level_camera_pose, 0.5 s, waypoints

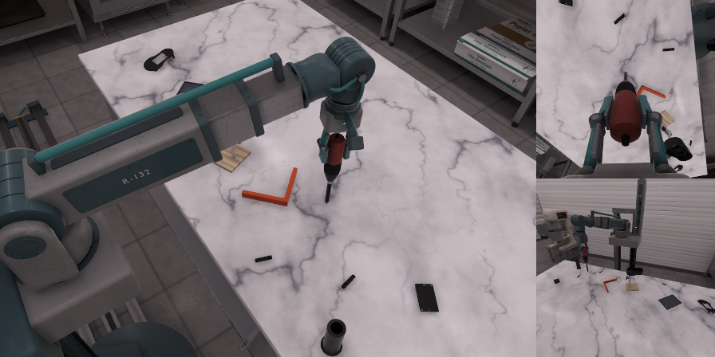R 141 675 648, 0 100 1, -98 1 -22, 37. Base. Camera 972, 0 76 65, 100 0 0
R535669412500600501402501478037 B500500500

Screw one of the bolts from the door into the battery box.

R500654448499600502416500446001
